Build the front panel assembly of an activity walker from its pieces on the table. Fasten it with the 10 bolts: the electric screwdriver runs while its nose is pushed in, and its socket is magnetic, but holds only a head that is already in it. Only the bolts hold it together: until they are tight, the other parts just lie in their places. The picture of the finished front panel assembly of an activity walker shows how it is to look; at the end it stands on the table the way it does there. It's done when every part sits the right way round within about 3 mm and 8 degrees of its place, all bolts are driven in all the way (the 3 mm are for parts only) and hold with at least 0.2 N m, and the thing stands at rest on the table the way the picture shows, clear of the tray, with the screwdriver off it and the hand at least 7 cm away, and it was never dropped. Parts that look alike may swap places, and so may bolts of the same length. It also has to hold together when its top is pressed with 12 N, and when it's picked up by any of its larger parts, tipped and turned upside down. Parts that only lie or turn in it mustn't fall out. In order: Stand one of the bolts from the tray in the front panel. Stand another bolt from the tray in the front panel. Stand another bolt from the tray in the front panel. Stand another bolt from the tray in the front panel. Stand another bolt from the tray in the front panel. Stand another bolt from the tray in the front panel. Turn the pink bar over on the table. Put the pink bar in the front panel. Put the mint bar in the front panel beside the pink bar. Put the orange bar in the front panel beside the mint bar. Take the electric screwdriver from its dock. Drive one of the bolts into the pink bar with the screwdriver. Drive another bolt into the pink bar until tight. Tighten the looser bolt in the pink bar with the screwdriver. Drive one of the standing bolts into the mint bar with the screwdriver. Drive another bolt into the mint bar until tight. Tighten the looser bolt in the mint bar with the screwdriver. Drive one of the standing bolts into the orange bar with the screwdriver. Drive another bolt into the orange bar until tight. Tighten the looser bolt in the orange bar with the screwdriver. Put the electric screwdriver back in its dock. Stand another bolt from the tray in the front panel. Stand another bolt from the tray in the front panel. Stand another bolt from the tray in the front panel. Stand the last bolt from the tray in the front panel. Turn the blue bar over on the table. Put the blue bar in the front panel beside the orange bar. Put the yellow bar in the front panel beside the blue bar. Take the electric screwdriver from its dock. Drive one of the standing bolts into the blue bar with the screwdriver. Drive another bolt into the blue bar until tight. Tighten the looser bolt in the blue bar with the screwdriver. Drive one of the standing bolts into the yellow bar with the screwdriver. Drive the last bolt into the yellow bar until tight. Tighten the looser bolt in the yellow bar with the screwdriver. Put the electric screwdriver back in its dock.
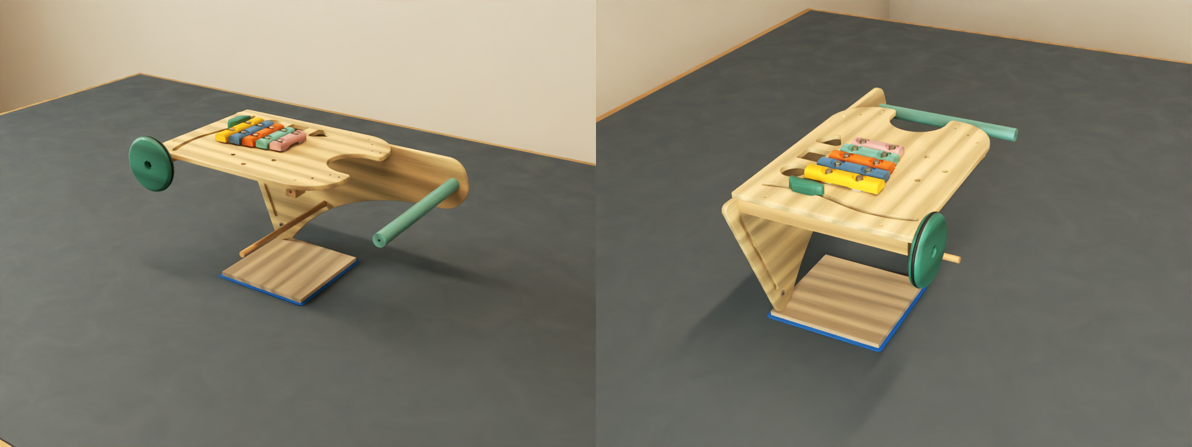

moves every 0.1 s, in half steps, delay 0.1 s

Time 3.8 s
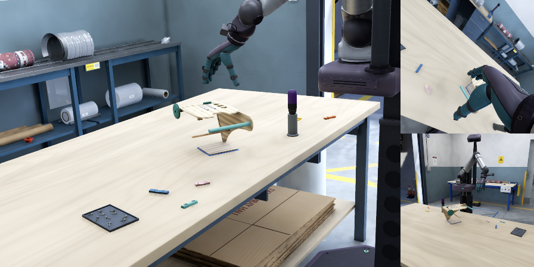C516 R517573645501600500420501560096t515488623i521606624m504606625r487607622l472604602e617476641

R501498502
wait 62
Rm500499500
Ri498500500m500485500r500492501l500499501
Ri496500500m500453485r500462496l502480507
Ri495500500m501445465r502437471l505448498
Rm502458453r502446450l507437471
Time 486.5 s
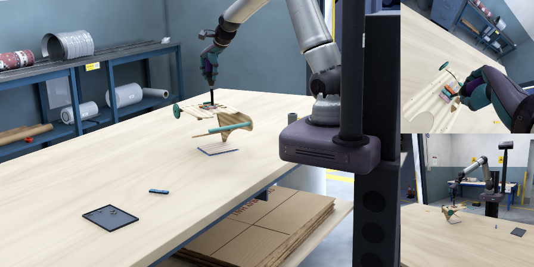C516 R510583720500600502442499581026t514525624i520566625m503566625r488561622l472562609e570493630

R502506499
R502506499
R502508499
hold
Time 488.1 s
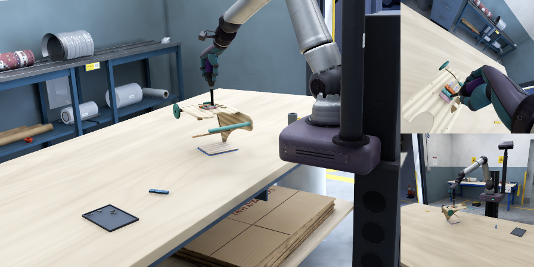C516 R510583720500600502442499581026t514525624i520566625m503566625r488561622l472562609e569493630

R503506498
hold
hold
R503508501
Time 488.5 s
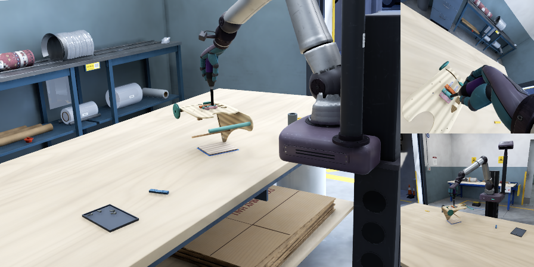C516 R510583720500600502442498581026t514525624i520566625m503566625r488561622l472562609e569493630

hold
hold
hold
R503506498
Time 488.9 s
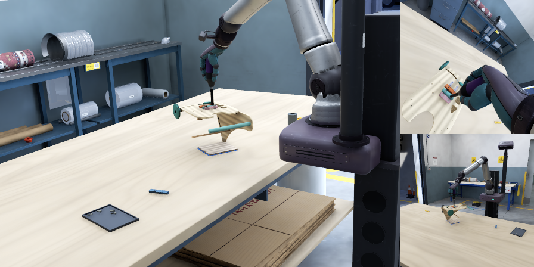C516 R510584720500600502442499581026t514525624i520566625m503566625r488561622l472562609e569493631

hold
hold
hold
R502508499
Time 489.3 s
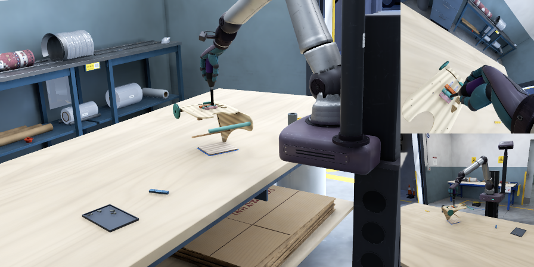C516 R510584720500600502442498581026t514525624i520566625m503566625r488561622l472562609e569493630

hold
hold
Ri500480493
hold
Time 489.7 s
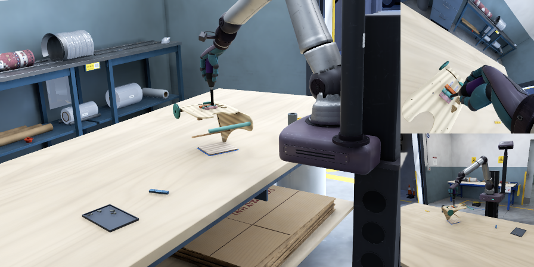C516 R510584720500600502442498581026t514525624i520566625m503566625r488561622l472562609e569493631

hold
hold
hold
hold
